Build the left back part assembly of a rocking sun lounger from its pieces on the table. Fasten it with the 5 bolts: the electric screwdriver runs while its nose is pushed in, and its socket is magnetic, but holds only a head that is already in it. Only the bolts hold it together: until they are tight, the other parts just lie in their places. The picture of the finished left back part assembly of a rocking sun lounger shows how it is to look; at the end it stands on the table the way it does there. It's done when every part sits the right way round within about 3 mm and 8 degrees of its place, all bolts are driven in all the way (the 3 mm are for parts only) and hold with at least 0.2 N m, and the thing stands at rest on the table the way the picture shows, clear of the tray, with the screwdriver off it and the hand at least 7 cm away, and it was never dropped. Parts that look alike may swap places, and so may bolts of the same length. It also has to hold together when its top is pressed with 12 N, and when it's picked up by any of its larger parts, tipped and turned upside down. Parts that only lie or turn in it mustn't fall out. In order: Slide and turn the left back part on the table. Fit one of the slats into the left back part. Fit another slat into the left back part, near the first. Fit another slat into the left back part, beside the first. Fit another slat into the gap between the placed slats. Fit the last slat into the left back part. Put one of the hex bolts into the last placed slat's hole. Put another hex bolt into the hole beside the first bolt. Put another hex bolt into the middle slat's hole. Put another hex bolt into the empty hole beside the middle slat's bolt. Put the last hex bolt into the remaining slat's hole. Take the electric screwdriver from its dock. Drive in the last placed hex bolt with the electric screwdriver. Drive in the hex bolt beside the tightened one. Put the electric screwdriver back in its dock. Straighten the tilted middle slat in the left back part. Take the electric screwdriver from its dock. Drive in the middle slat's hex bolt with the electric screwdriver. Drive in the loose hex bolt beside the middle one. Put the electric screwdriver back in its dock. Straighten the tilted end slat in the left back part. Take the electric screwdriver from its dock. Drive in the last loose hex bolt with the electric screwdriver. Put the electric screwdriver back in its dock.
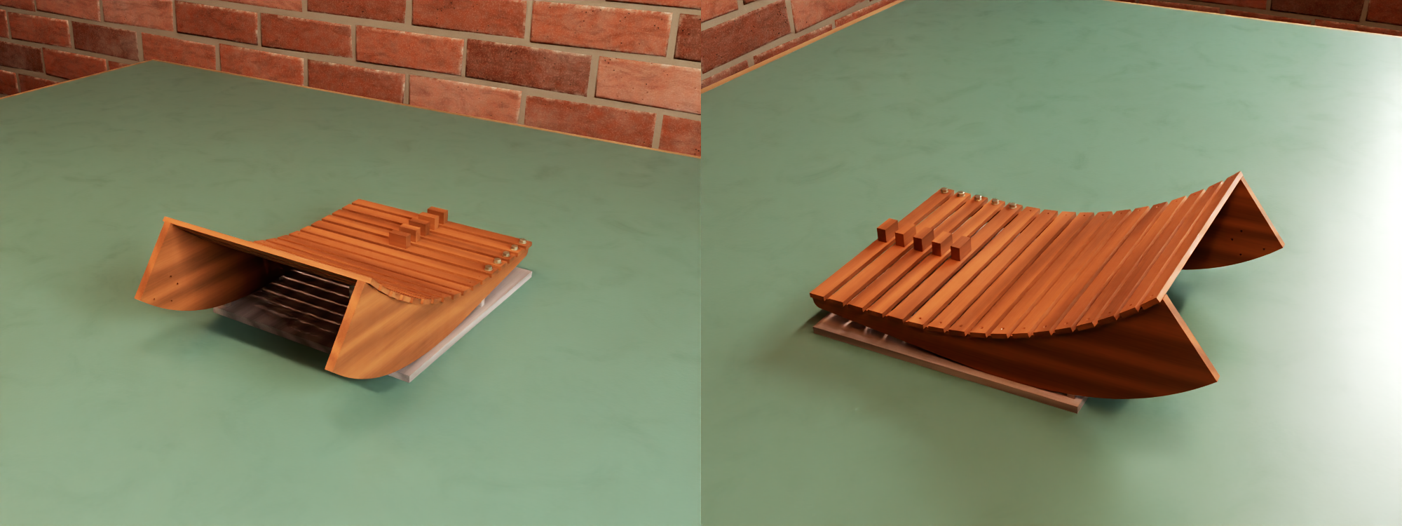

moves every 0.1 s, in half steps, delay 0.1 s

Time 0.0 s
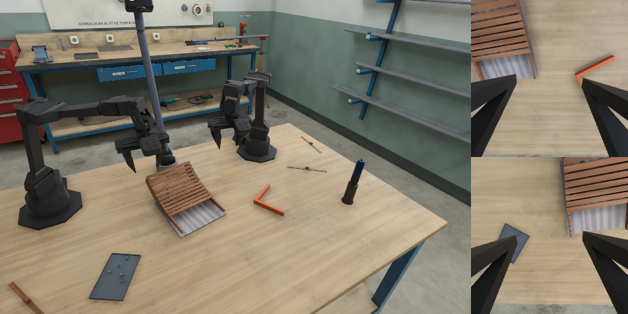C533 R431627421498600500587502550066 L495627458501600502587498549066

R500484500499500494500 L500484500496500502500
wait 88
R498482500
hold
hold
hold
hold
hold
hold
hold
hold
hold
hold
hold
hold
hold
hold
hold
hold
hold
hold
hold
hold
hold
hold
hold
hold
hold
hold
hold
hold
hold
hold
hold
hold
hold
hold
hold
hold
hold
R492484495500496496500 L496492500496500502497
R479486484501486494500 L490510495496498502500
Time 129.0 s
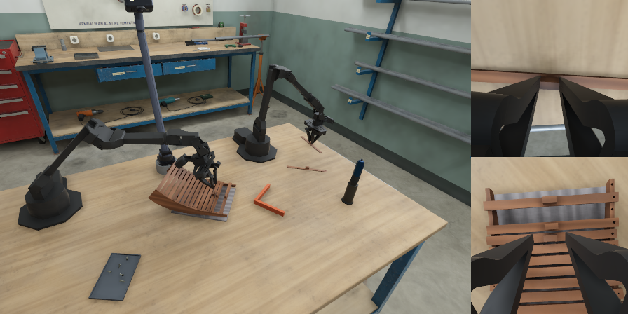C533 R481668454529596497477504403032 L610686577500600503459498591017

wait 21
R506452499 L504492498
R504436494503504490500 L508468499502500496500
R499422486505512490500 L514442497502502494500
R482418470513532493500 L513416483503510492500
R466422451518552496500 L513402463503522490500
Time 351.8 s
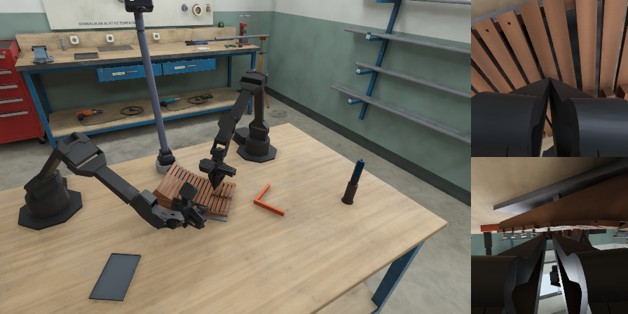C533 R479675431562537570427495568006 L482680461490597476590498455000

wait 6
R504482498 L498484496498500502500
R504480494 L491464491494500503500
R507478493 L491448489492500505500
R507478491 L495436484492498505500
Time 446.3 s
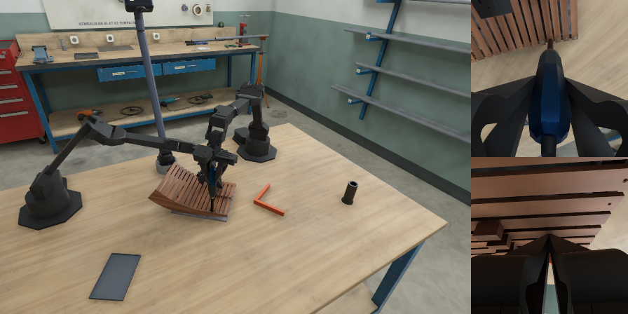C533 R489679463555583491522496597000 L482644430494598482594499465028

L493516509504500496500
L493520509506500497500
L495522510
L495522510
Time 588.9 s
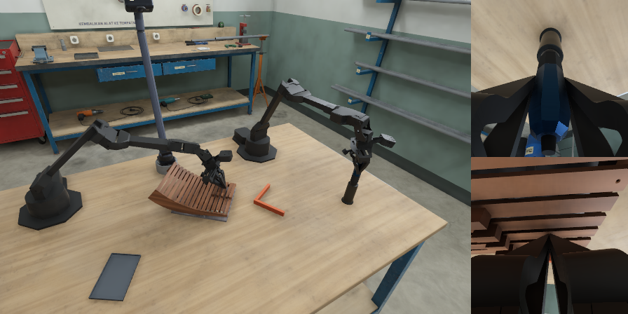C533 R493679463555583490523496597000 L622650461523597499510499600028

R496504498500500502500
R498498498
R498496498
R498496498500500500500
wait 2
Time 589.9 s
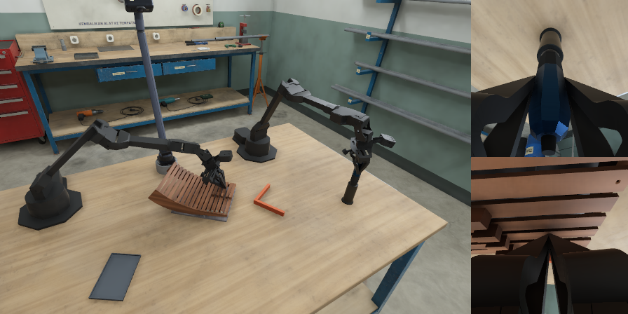C533 R493679463555583490522496597000 L622650461523597499510499600028

hold
hold
hold
hold
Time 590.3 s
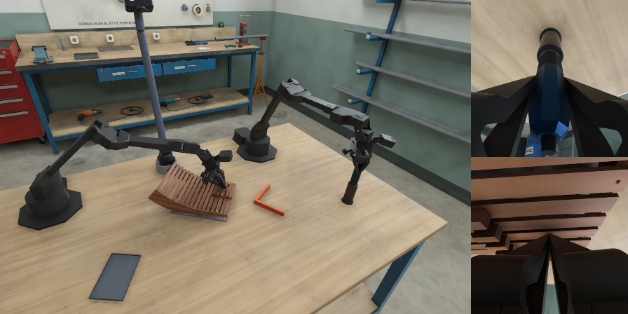C533 R493679463555583490522496597000 L622650461523597499510499600028

hold
hold
hold
hold
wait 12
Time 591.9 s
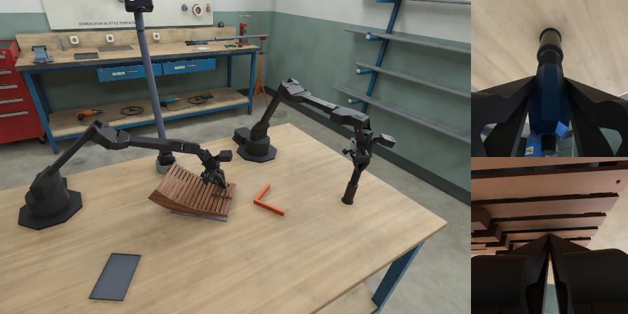C533 R493679463555583490522496597000 L622650461523597499510499600028

hold
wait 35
L506468501496500498500
L504434498493500493500
L504402496
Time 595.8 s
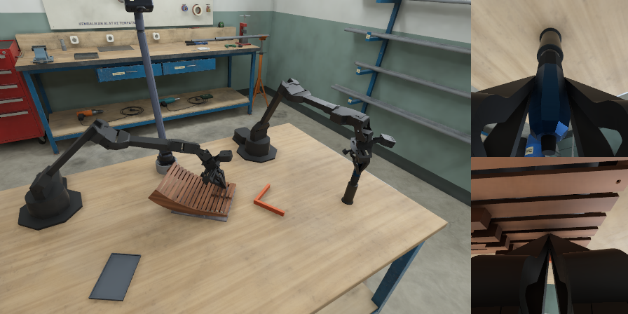C533 R493679463555583491522496597000 L622650461523597499510499600028

L504378494493500493500
L504360494493500493500
L502354498
L480364500496506498500
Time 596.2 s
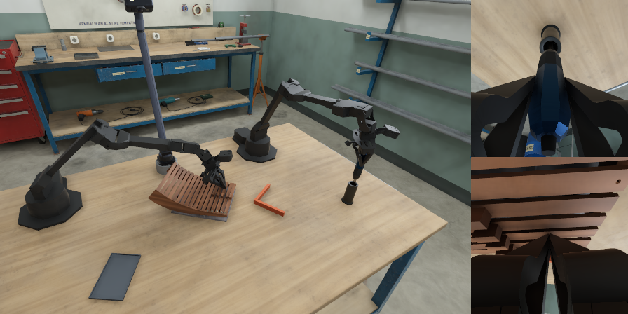C533 R493679463555583491522496597000 L623636460523597499509499600028

L440380497496518498500
L399410489496532500500
L364438474496546500500
L342452469494554499500
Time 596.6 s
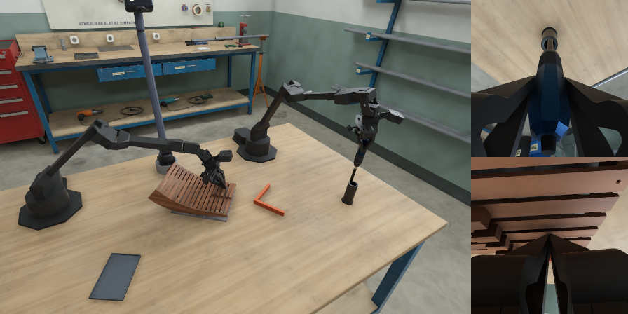C533 R493679463555583491522496597000 L615625460521598499518497598028

L342468469496558502500
L346476469496558502500
L348476473496558502500
L346474473494558501500
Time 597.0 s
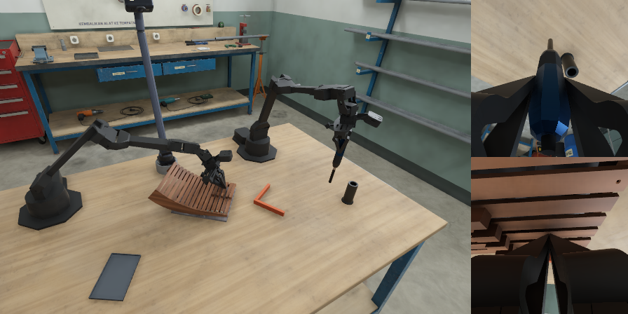C533 R493679463555583491522496597000 L592625453517598495547497588028

L344470471494560501500
L344470471492562501500
L346472471492562499500
L360478476492556499500
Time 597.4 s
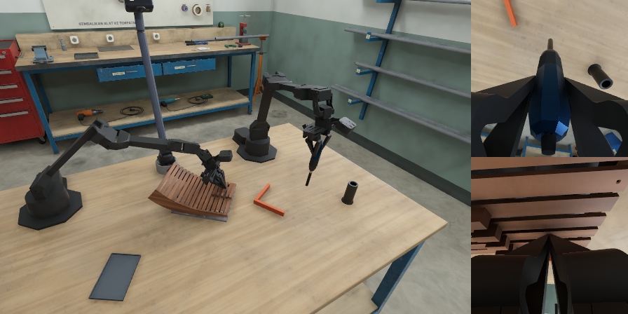C533 R493679463555583491522496597000 L571626448512599492570497572028

L381484482494548501500
L405490486494538501500
L421492487494532501500
L415494481492536499500
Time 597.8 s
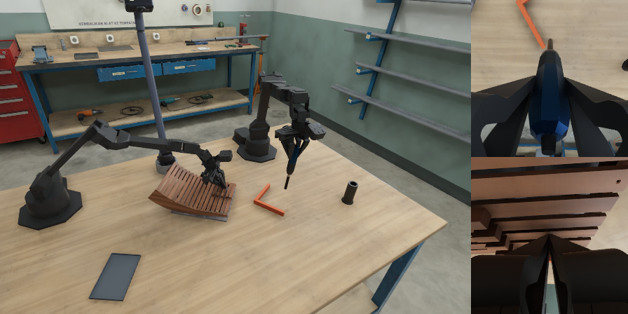C533 R493679463555583491522496597000 L551627444508599490587498549028

L390490473490546501500
L366492469490554501500
L348496465490558501500
L344492465488558501500
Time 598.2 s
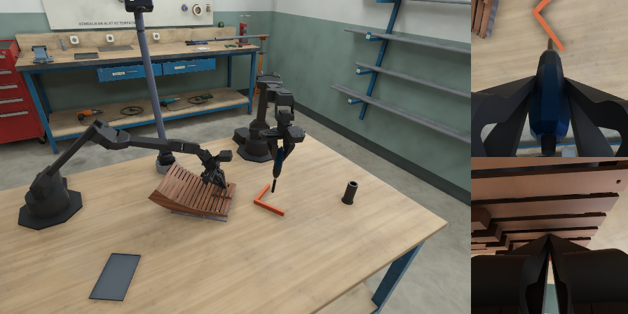C533 R493679463555583491522496597000 L534630440505599487597499526028

L344490465486558501500
L344488467486558501500
L346488467486556503500
L350488467486554503500
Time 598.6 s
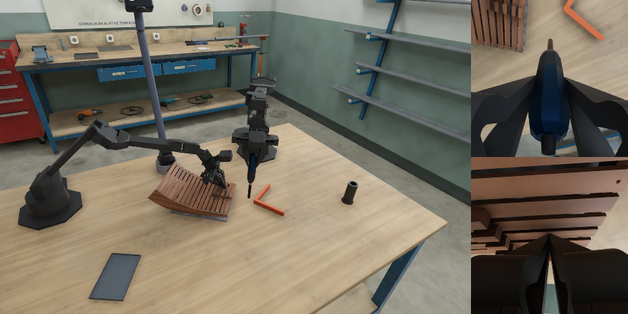C533 R493679463555583491522496597000 L511632434501599483600499495028

L356488468486552503500
L380490474486542503500
L417492485486530503500
L454490494
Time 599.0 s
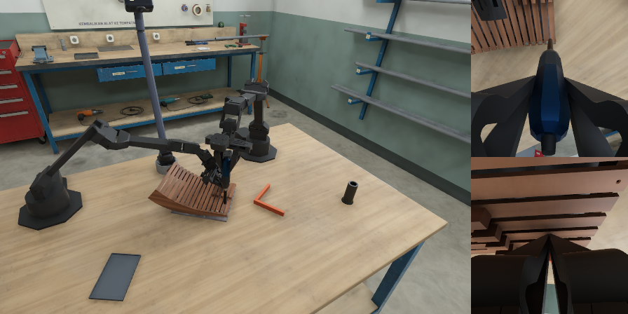C533 R493679463555583491522496597000 L490635430496598481595498469028

hold
hold
L498478500
hold
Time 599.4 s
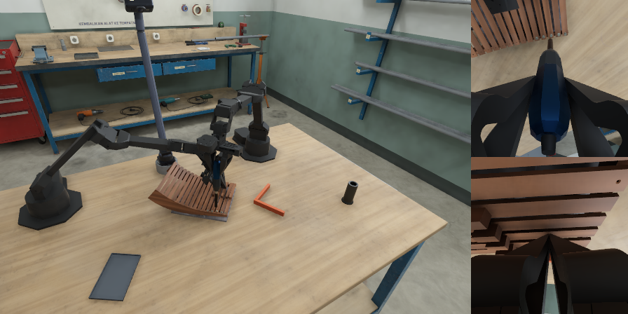C533 R493679463555583491522496597000 L486636429494598479594498465028

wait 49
L498474500
hold
hold
hold
hold
hold
hold
hold
hold
hold
hold
hold
hold
hold
hold
hold
hold
hold
hold
hold
hold
hold
hold
hold
hold
hold
hold
hold
hold
hold
hold
hold
hold
hold
hold
hold
hold
hold
hold
hold
hold
hold
hold
hold
hold
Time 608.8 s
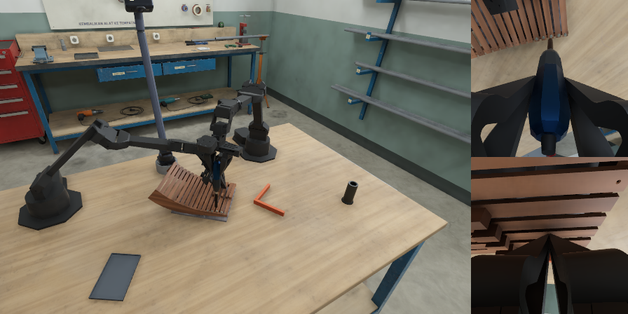C533 R493679463555583491522496597000 L486637429494598479594498465028

hold
hold
hold
hold
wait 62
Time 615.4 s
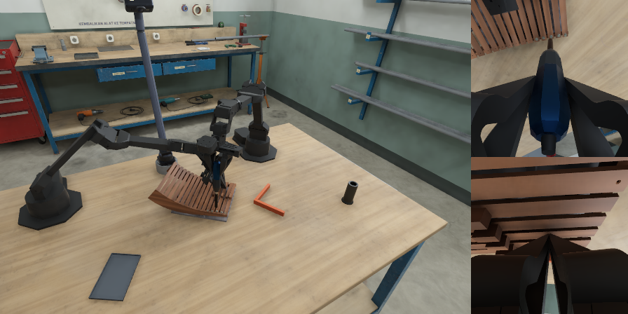C533 R493679463555583491522496597000 L486637429494598479594498465028

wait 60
L504466500492500505500
L508460503
L512462503491500507500
L516464501
L516466501
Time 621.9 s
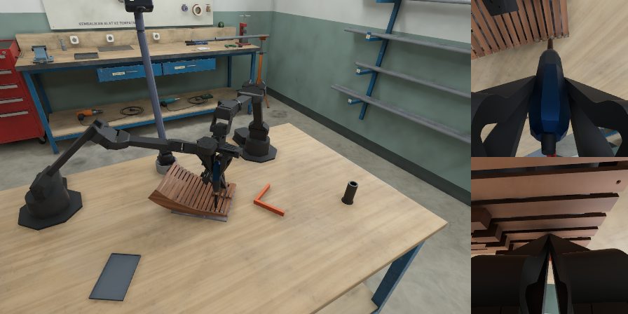C533 R493679463555583491522496597000 L486638430494598480593499465028

L514466501
L510468503491500507500
L508466503
L506464502
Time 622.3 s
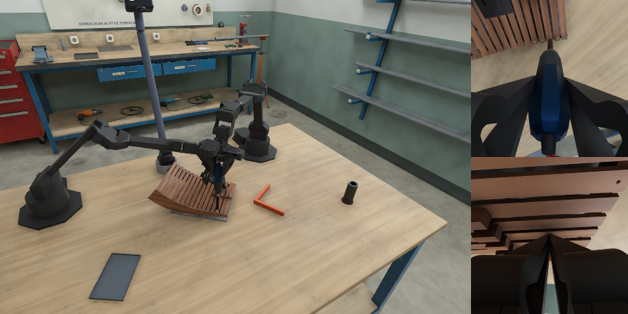C533 R493679463555583491522496597000 L488640430493598480594500465028

hold
hold
L504454500
hold
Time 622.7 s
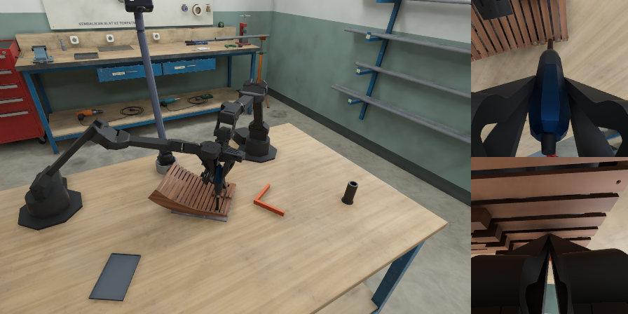C533 R493679463555583491522496597000 L488641430492598481594501465028

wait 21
L502466498492500503500
L501480494494500503500
L499484494
L499486494496500502500
L499488494
L500490496
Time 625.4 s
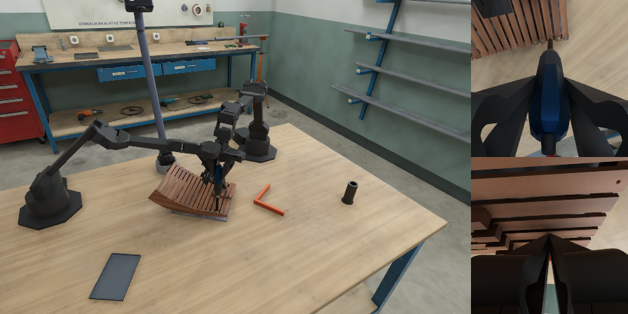C533 R493679463555583491522496597000 L488642430492598481594501465028

hold
L500484496496500502500
L500486496
hold
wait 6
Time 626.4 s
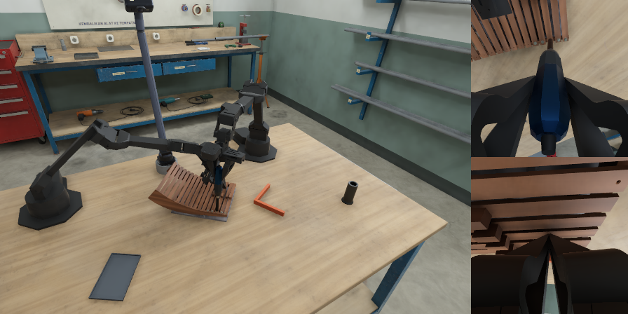C533 R493679463555583491522496597000 L488642429492598481594501465028

hold
hold
hold
hold
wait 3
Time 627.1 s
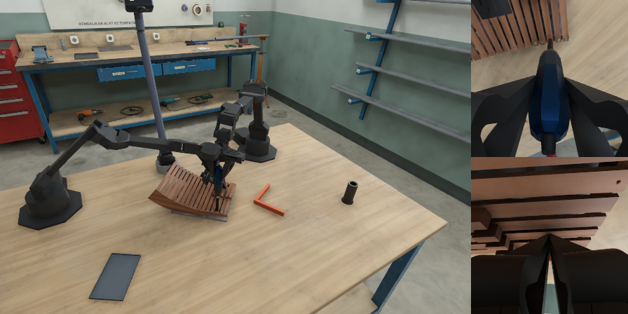C533 R493679463555583491522496597000 L488642429492598481594501465028

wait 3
L499484494
L497482494496500504500
L497484494
L497486494
hold
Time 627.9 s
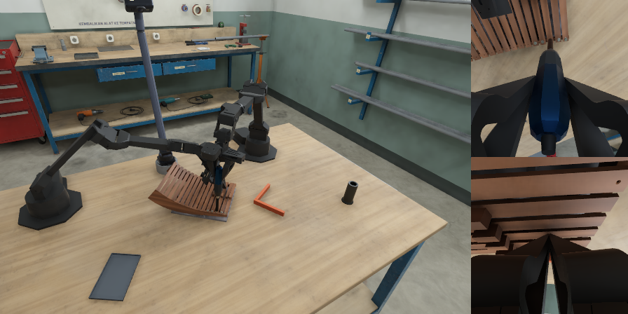C533 R493679463555583491522496597000 L488642429492598481594501465028

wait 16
L498488496498500502500
L498494498498500500500
L500500498500500500500
L500506498502500500500
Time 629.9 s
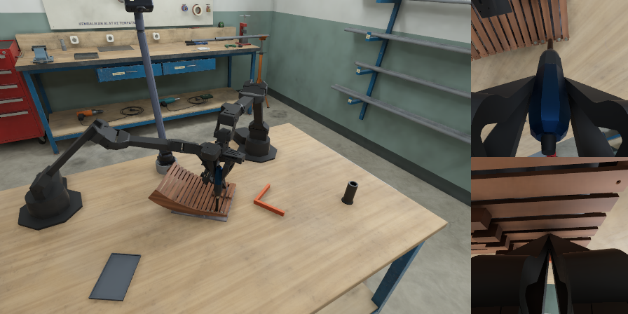C533 R493679463555583491522496597000 L488642429491598481594502465028

L500510500504500498500
L502512500
hold
hold
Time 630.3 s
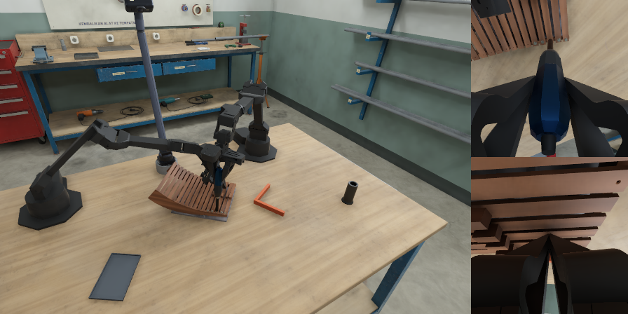C533 R493679463555583491522496597000 L488643429492598482594501465028

hold
hold
hold
hold
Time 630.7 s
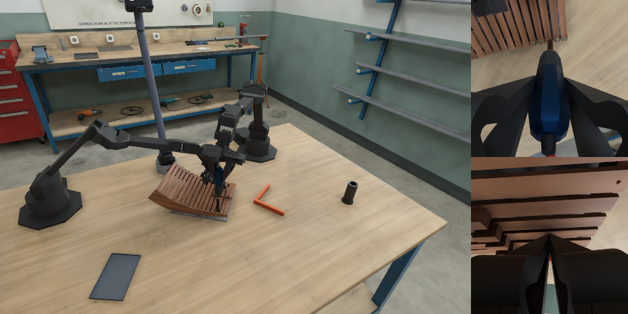C533 R493679463555583491522496597000 L488643429492598482594501466028

hold
hold
L496502504502502500500
L498480500496500502500
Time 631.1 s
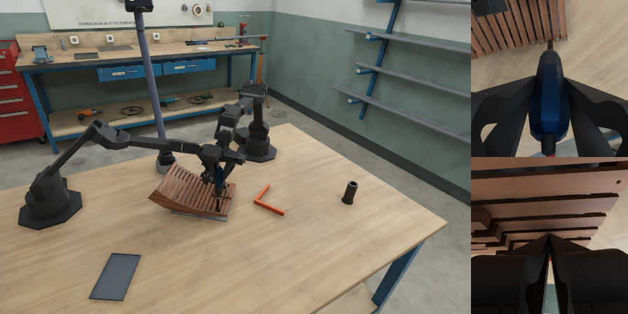C533 R493679463555583491522496597000 L488643429492598482594501466028

L498460498492500503500
L498456498490500503500
L500460498492500503500
hold
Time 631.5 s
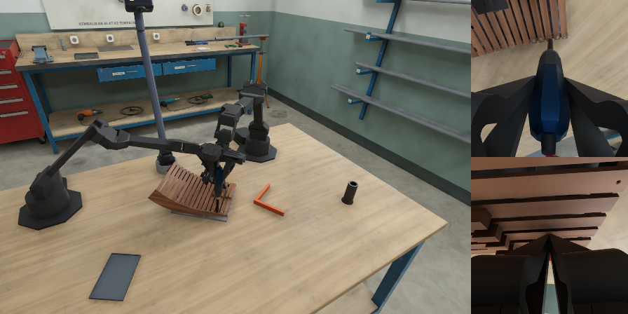C533 R493679463555583491522496597000 L488642428492598481594501466028

hold
L500462498
hold
hold
